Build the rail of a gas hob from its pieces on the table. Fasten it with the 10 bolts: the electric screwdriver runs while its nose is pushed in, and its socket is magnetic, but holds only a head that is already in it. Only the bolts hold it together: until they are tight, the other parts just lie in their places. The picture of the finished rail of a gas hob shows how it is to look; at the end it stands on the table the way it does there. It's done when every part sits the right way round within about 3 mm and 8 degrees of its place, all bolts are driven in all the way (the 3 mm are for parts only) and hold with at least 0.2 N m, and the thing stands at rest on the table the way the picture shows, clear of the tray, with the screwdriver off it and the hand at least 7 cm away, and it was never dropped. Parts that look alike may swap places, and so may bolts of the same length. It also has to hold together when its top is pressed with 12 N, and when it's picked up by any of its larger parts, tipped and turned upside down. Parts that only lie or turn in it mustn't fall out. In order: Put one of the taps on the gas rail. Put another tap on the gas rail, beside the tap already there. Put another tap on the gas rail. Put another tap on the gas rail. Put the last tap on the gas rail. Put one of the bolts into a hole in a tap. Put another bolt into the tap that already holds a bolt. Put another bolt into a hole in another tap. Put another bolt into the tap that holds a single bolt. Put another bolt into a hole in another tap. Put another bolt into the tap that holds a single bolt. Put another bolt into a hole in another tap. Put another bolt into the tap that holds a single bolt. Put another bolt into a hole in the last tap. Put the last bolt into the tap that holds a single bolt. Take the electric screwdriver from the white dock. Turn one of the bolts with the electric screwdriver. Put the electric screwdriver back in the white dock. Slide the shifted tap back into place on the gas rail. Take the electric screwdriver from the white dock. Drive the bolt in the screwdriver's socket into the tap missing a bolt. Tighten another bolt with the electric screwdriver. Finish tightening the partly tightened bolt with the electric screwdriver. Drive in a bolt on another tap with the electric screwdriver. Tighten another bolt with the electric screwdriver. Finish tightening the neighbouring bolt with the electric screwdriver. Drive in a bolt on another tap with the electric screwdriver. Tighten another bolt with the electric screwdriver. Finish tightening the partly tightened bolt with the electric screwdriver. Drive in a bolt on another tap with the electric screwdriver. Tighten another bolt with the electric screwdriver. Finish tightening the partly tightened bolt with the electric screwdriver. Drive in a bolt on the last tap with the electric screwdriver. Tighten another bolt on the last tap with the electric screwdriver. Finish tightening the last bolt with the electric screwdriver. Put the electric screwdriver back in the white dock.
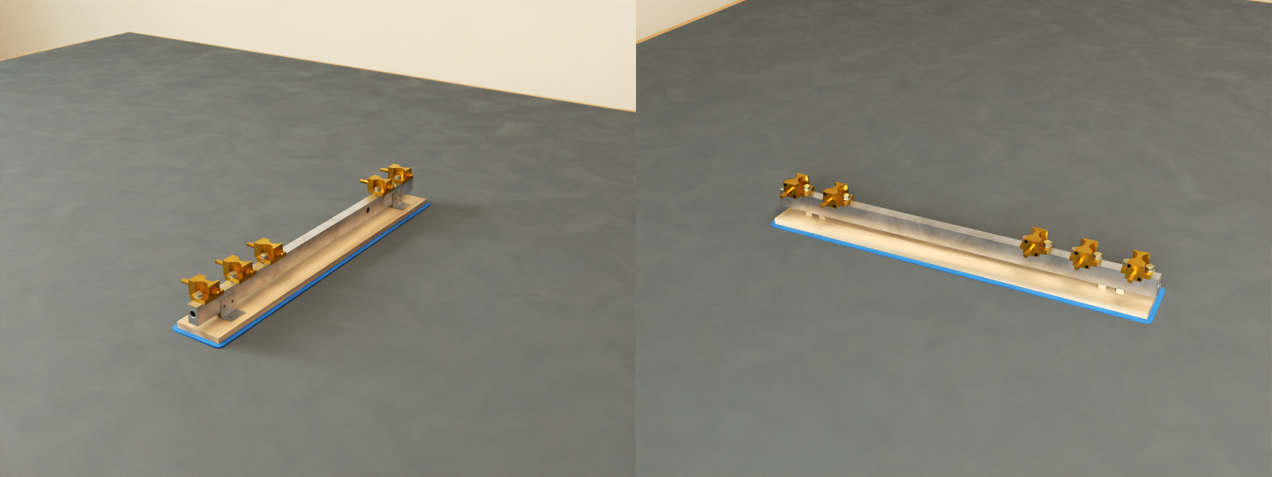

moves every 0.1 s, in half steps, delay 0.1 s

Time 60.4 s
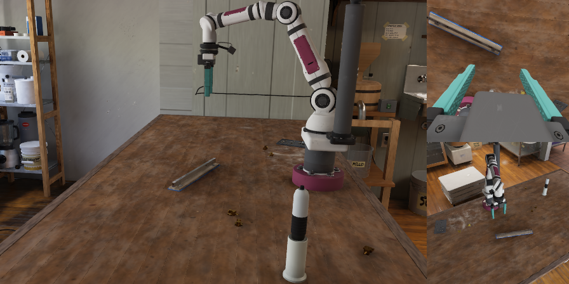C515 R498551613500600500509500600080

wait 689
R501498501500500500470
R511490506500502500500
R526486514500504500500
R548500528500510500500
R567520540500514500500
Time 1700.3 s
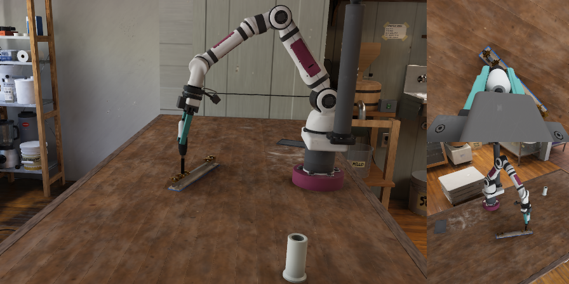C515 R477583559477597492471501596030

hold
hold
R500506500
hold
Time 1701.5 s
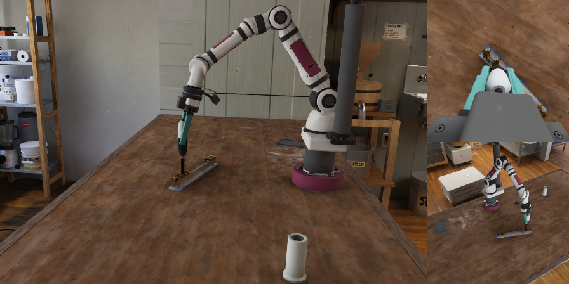C515 R477583559477597492471501596030

hold
hold
hold
hold
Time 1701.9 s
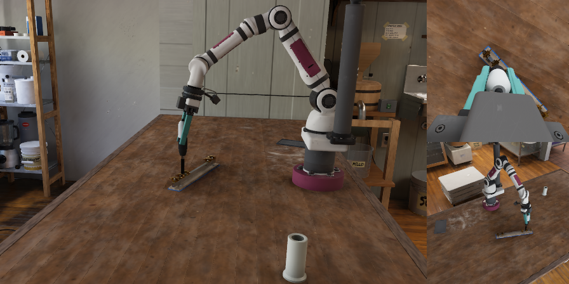C515 R477583559477597492471501596030

hold
R501502499
R501498499
R501494499
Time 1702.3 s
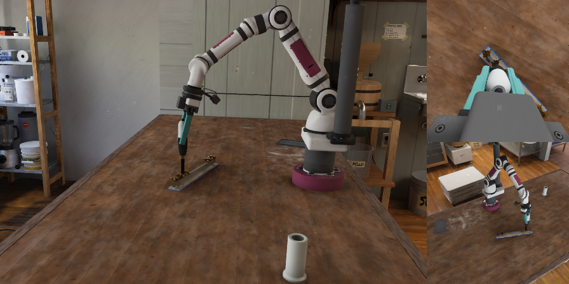C515 R477583559477597492471501596030

R500492500
R500488500
hold
hold
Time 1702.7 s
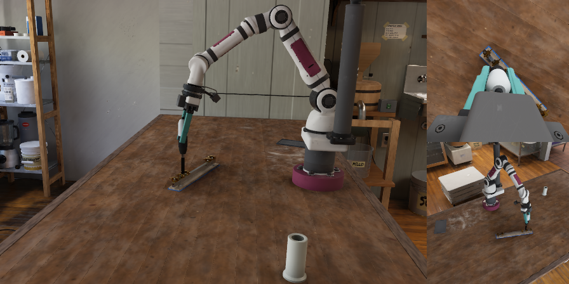C515 R477581559477597491471502596030

hold
hold
hold
hold
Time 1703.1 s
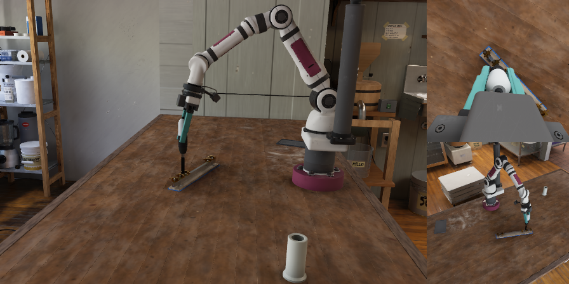C515 R477581559477597491471502596030

hold
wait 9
R500496500
hold
R500496500
